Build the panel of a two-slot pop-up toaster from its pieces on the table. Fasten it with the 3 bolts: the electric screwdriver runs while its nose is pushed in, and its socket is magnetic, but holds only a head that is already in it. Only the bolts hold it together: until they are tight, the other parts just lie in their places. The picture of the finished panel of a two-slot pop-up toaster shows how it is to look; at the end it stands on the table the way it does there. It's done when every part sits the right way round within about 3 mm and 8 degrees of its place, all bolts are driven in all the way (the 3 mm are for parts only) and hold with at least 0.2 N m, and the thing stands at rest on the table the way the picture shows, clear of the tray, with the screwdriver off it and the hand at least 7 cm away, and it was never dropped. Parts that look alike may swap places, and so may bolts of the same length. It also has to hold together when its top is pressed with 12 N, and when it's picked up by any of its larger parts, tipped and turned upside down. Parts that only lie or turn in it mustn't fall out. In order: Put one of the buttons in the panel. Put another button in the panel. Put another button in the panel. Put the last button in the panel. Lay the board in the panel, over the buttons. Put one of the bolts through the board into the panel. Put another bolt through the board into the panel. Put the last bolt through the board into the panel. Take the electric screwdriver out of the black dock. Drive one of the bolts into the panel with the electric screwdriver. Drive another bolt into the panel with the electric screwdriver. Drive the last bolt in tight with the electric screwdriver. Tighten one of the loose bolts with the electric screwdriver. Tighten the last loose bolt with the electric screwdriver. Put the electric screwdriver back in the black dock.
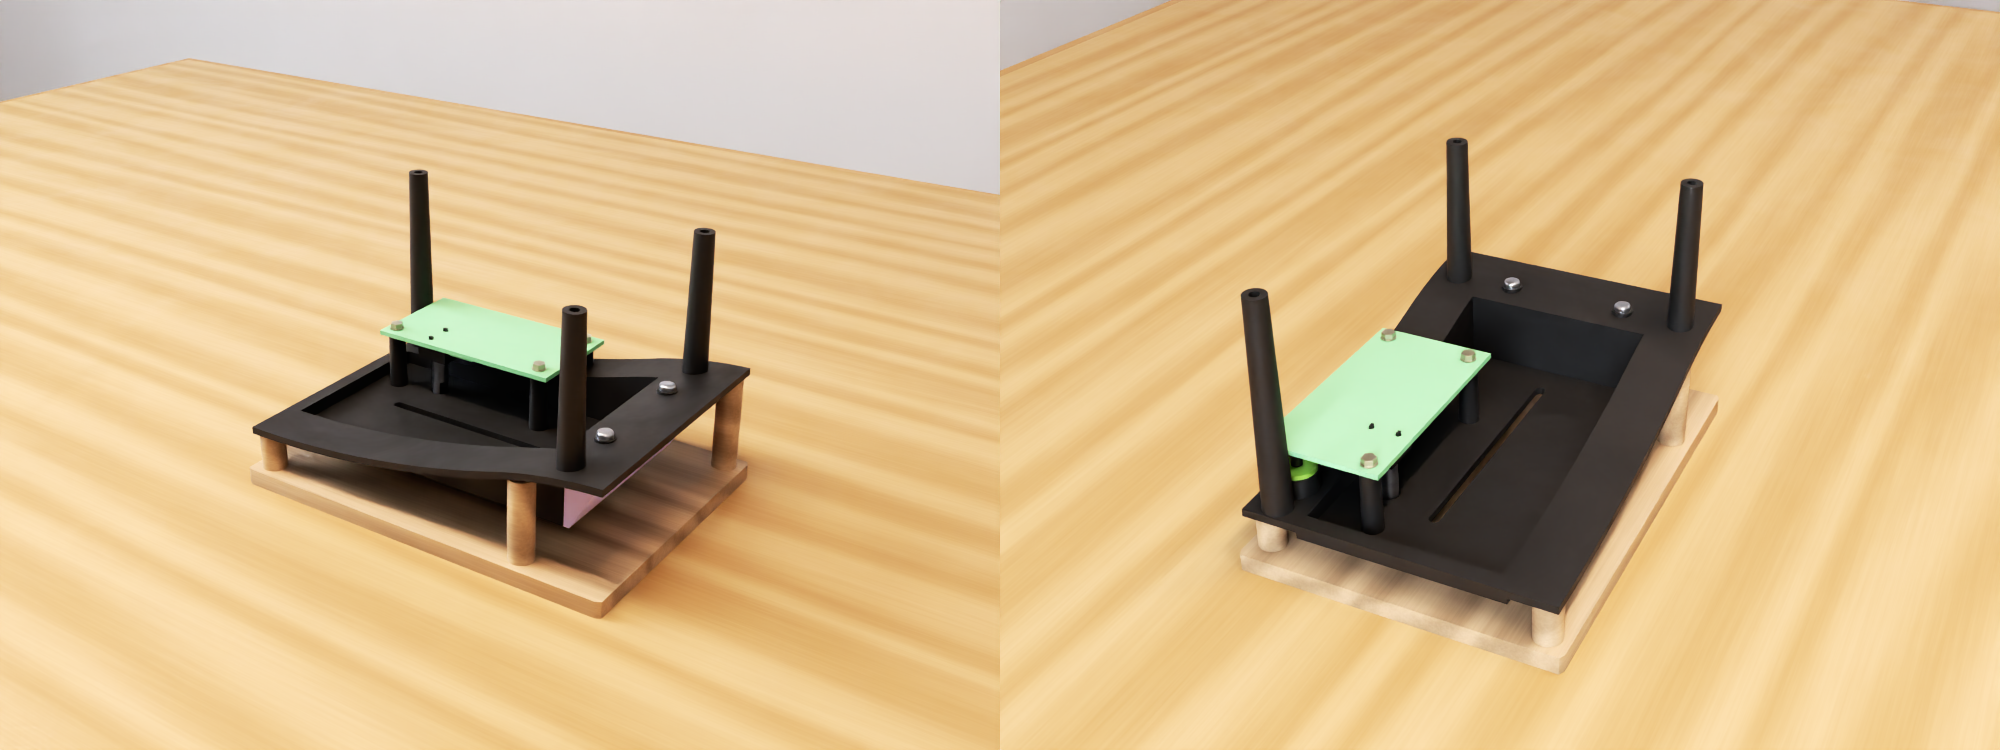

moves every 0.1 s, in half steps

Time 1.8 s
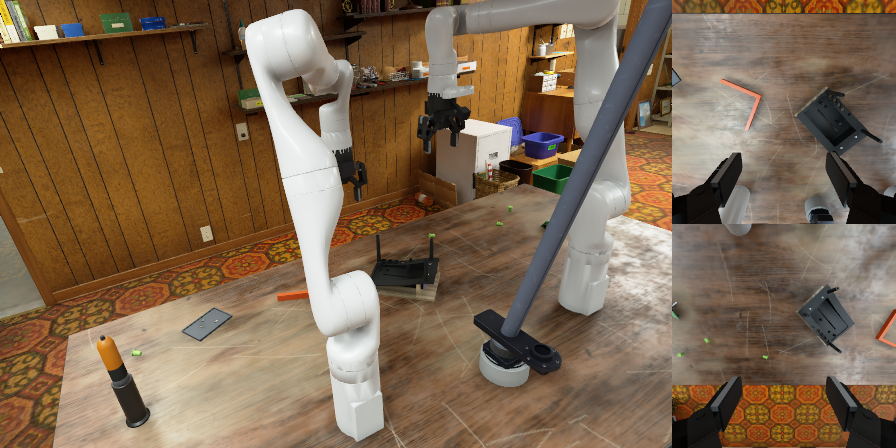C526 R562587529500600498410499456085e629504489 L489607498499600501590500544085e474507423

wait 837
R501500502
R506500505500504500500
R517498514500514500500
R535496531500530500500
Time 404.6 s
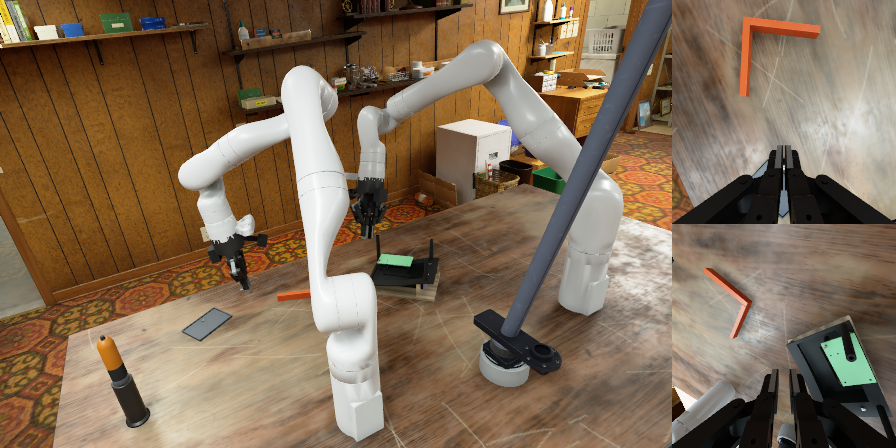C526 R504637510483590461571539559012e577528503 L424647475517599498509497400002e479532466

R480478489476456532500e535538610 L559476495509554489500
R479480485477458534500 L557476495509552489500
R479480487477460536500 L557478495509552489500
R479482487478462538500 L558476497510554491500e516470464
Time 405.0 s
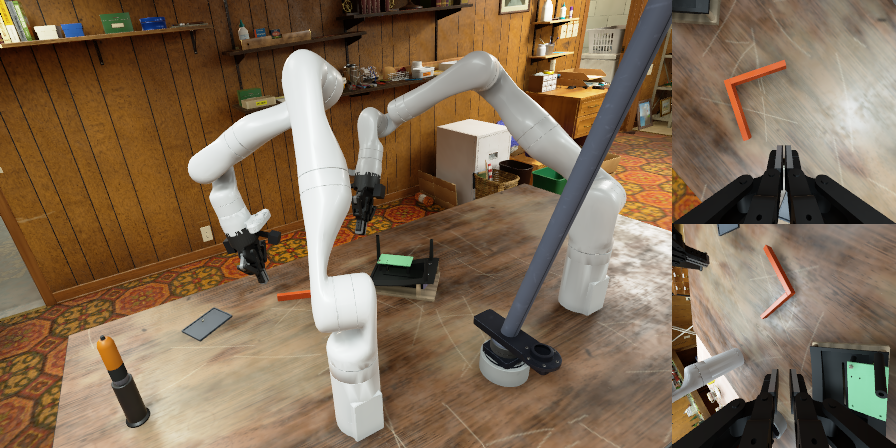C526 R499632507477578442538562569012e583536522 L436642474523597498470505405002e482524458

R479482485477464542500 L560476497512554490500
R478484484478466544500 L562476498513554488500
R478484484480466546500 L560476499513554488500
R478484482481468548500 L562476498514554490500
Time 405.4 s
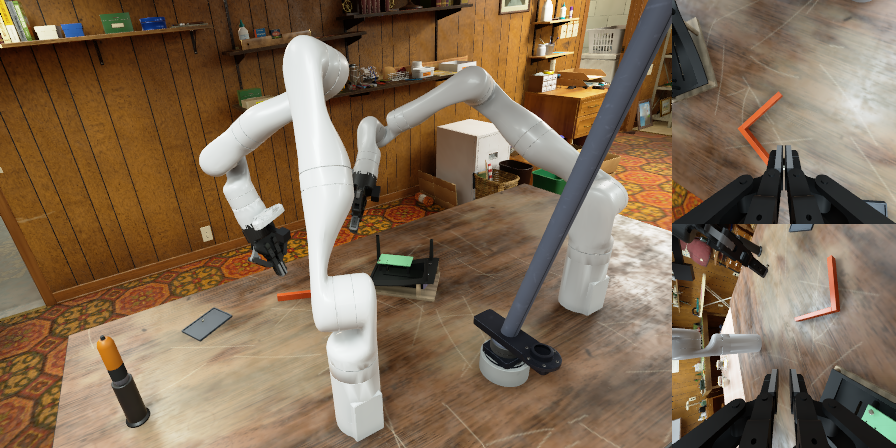C526 R495628503471560426497577564012e584546534 L449637473530595496436517425002e484518449

R478486482482472549500 L563478500515552489500
R477488480482476549500 L561478502517552488500e509480466
R477486478482478551500 L561478502517552488500
R479488479483478553500e502580548 L562478504519552488500
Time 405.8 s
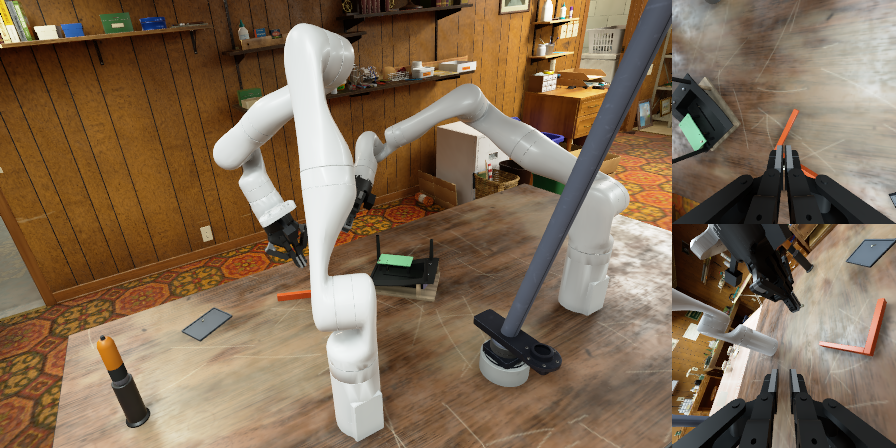C526 R490624499467539414457575550012e584560544 L463633473535593496414530458002e486513441

R480492477483482555500e509592552 L559478507519552488500
R482494474483486555500 L560478511519552488500
R486496475485488555500 L561476515521554487500
R489498476486490552500 L558476520523554487500
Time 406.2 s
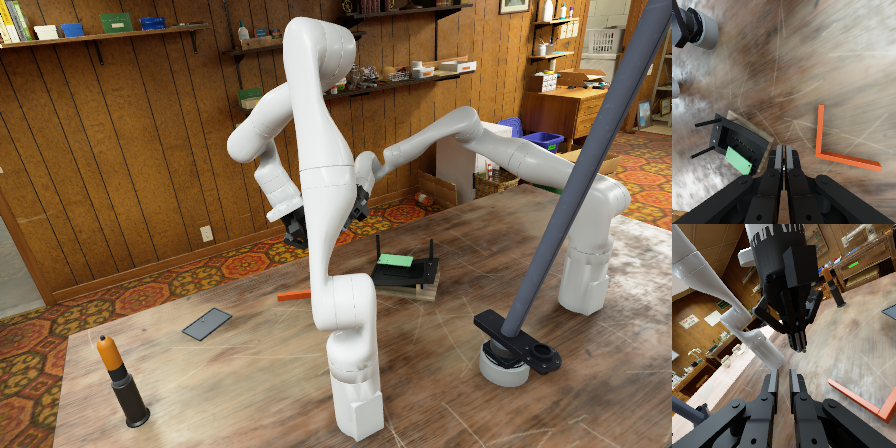C526 R487622494466516407425555537012e585577552 L475628475541591494409541499002e487510435

R493502483488494537500 L552476528523552487500
R497502490493498519500 L543480533521546487500
R499498496498500507500 L528488525516532491500
R499500498499500502500 L514494512509516495500
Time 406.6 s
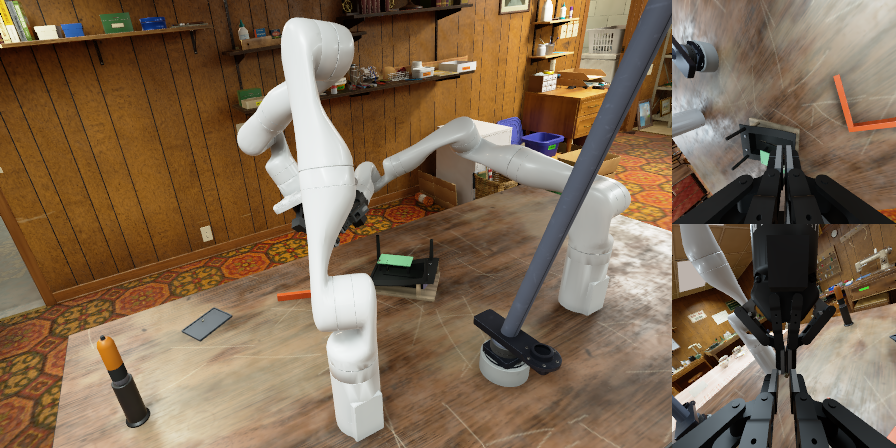C526 R486622492466508406418546533012e584586554 L483624481546589494416545531002e486510434

L506496505503506497500
hold
hold
hold
hold
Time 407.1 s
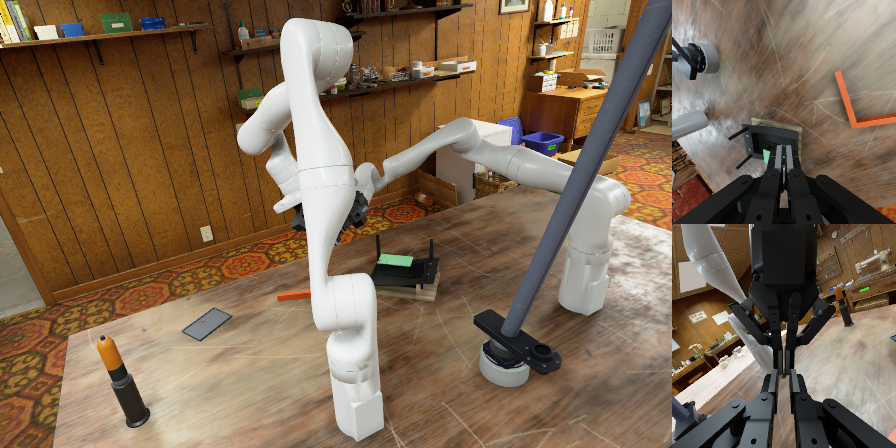C526 R486622492466507406418546533012e584586554 L483624481547588493417546533002e486510434

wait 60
R499500498
R498500494
R498504488
R497506482502500499500
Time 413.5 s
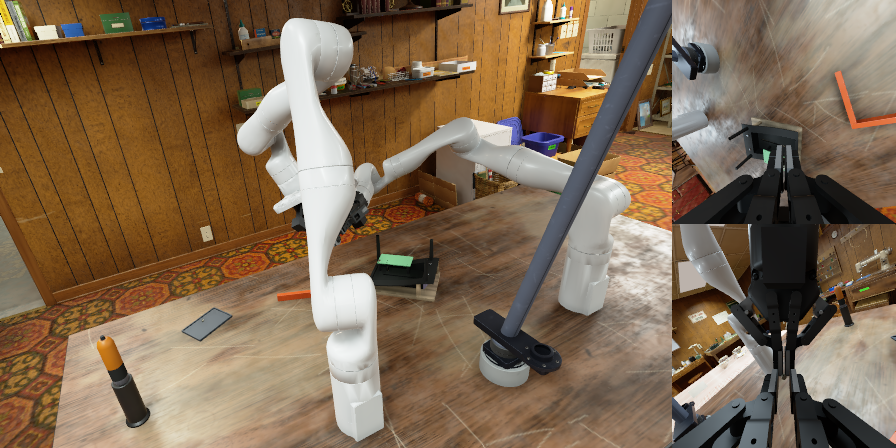C526 R486622491466507406418546533012e584586554 L483624481547588493417546532002e486510434

R496508480
R497506482
R498504488
R498502494
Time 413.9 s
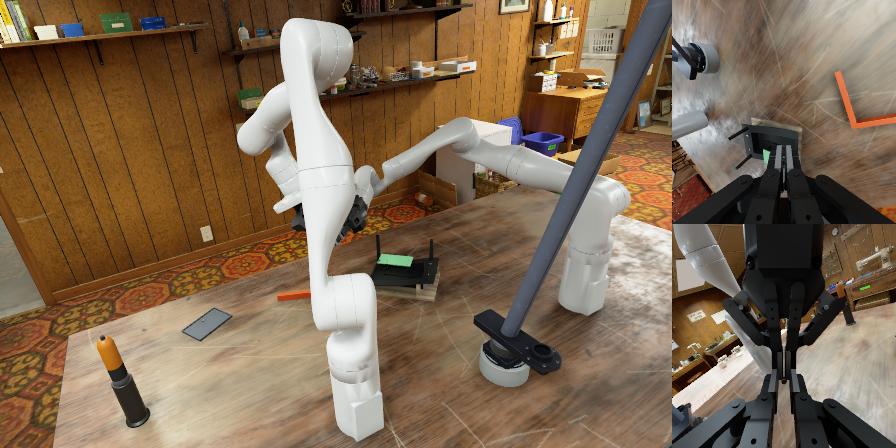C526 R485624487466508406418546534012e583586554 L483624481547588493417546532002e486510434

R499502496
hold
hold
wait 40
R500500500500500500488
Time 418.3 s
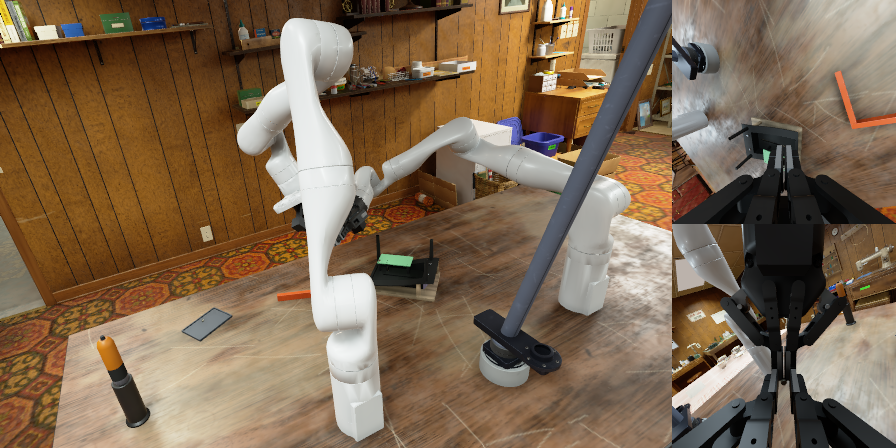C526 R485624487466508406418546534012e583586553 L483624481547588493417546532002e486510434

hold
hold
hold
hold
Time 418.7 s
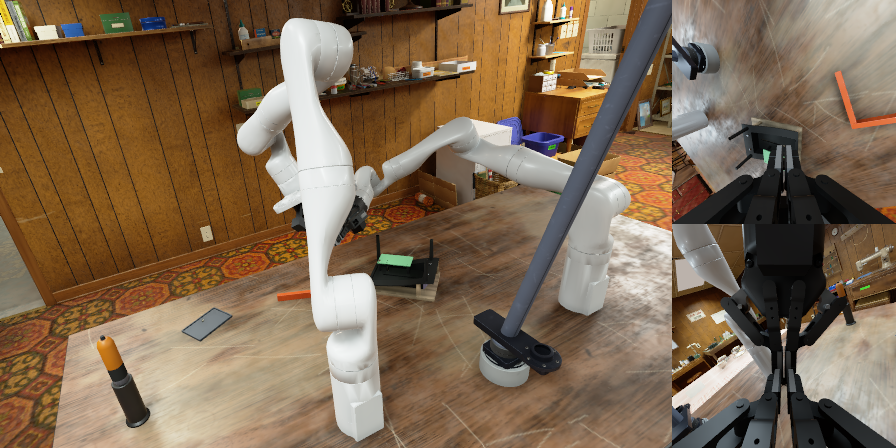C526 R485624487466508406418546534006e583586554 L483624481547588493417546532002e486510434

hold
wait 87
L500500500500500500503
hold
hold
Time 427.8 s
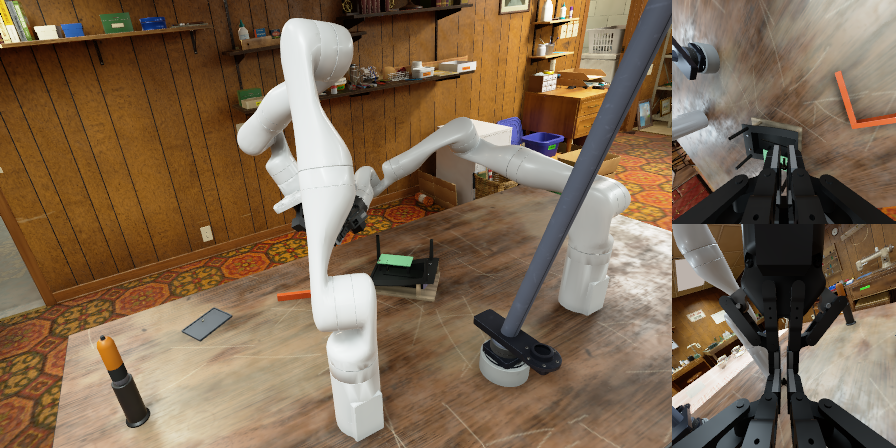C526 R485624487466508406418546534006e583586553 L483624481547588493417546532008e486510434

R501498504 L497498497
R503496511 L489494493
R511492528508502498500 L471482488499498502500
R520490544517504493500 L449476484498494507500
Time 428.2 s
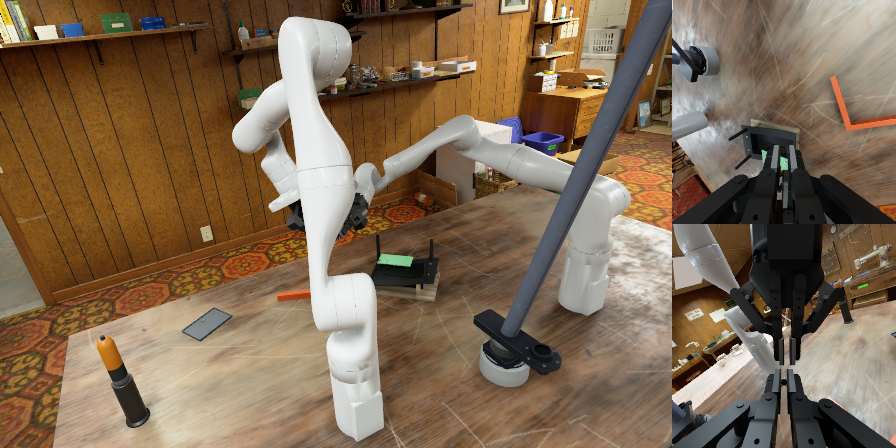C526 R487623491465511407419546536006e585584554 L479621479545589494416545531008e485509433

R539492553531508486500 L423480488497490511500e493498496
R557502552542510479500 L404492493495488512500
R572512545549512477500 L394506496496486514500
R582522536553512476500 L394520496496486514504
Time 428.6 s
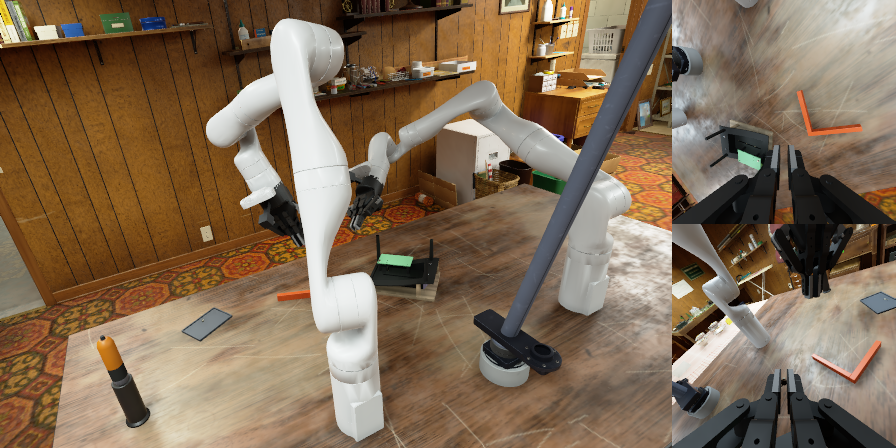C526 R501626501463548421430542558006e600553548 L456621478536593496409537521008e480511436

R587532524553514476500 L394530496496486514500
R586536522554516477500 L396534496496486514500e471524542
R584544514552516478500 L398538495496486516500
R581546511552516478500 L400540495496486516500
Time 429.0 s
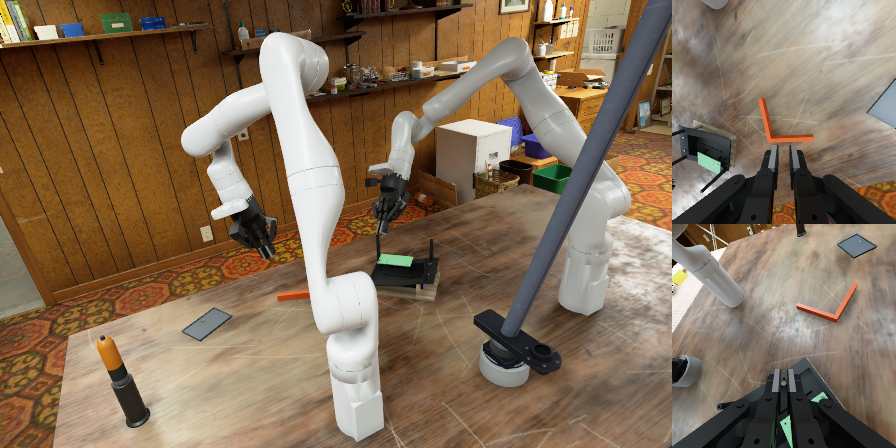C526 R517634504464576445443529577006e608532535 L438628477528596496405529512012e475515442

R578554508553516476500 L400544493496484516500
R571558506554516477500 L402546494498484515500
R556566504549516481500 L404550493498484515500
R539566505543514485500 L406552493501484516500e465534536
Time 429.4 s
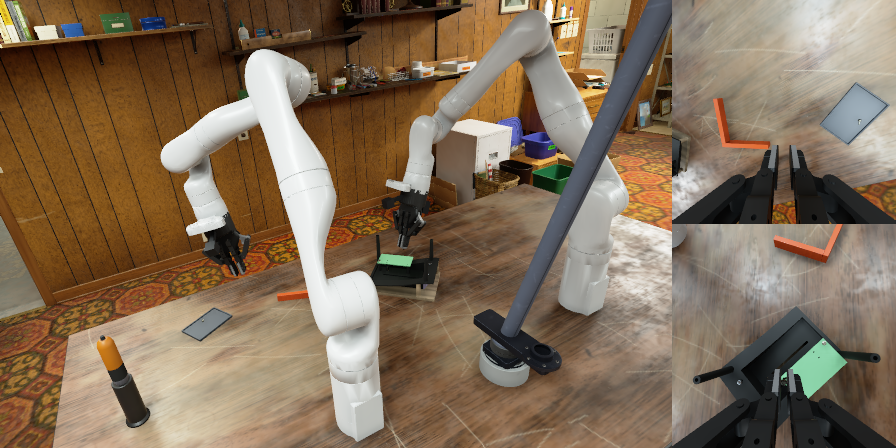C526 R530648506473594479455507589006e608517513 L417638476519598497402519500012e466521450

R522560504530508489500 L406556493501486516500
R506546500515504495500 L408558494501486516500
R500532500506502498500 L413562495500484515500
R499518496 L417564496500484515500
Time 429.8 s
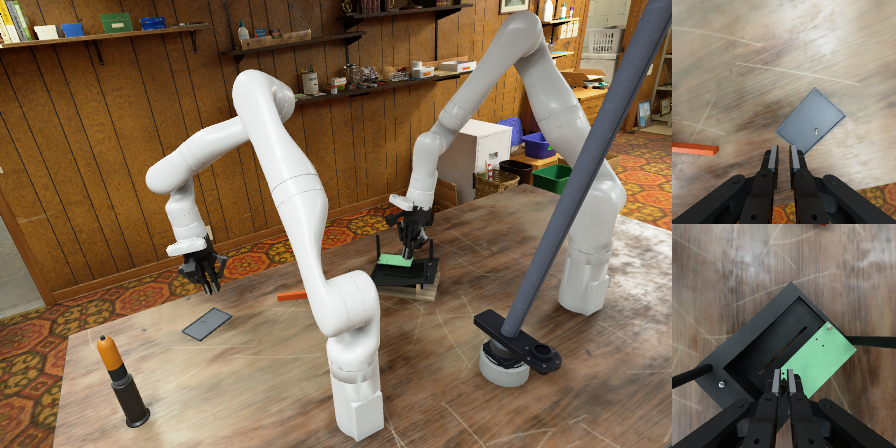C526 R532656507476596490458499591006e600516506 L398651474509600498401509489012e457530457

R499506498 L429570494500486515500
L447570497502488514500
L468552499501492510500
L484528501502494506500e498516513
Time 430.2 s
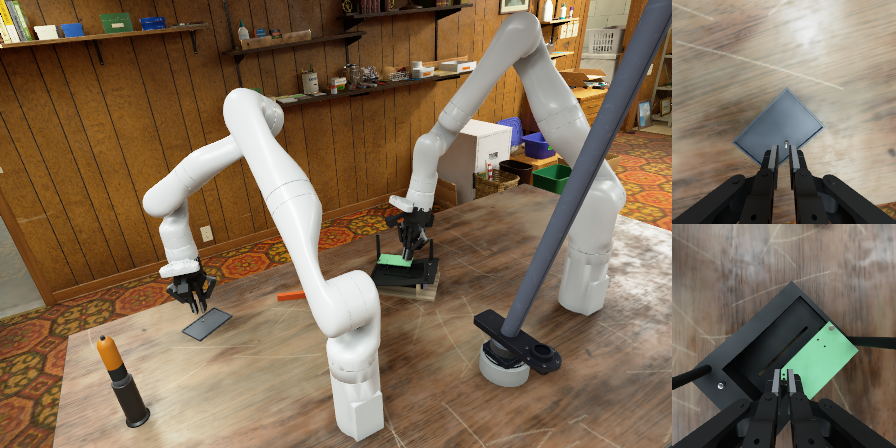C526 R532657506476596490458499591006e599517506 L388663474502600499402501481012e450538462

L494508502
L500504500501500502500
hold
hold
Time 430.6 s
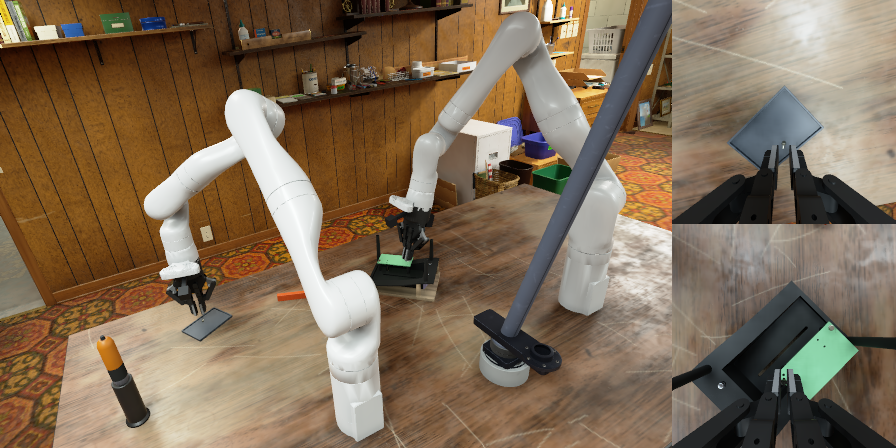C526 R532657506476596490458499591006e599517506 L387664474500600499402500481012e450539463

hold
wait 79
R500502500
R500504500
R499506498
